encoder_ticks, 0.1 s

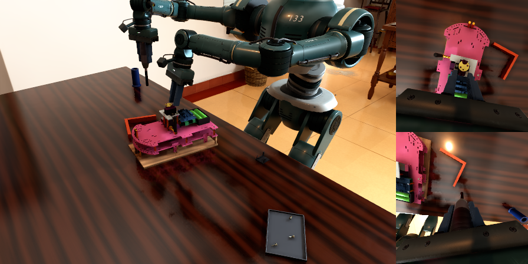R joints 89 68 -75 98 -89 103 9, 447 -384 253, 0 0 -100, 34 -94 0, 31. L joints 88 -6 -88 72 -107 86 71, 488 -123 179, 25 -3 -97, -13 -99 0, 23. Torso joints 372. Base. Camera 1024 696 634, -53 -68 -51, -79 62 0
3059,2825,1193,3159,1040,3225,2156,31,3046,1974,1043,2866,836,3028,2853,23,372,0,0,2048

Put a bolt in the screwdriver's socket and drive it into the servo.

3065,2777,1203,3200,1055,3238,2247,0,3068,2000,1063,2909,852,3052,2883,23,372,0,0,2048
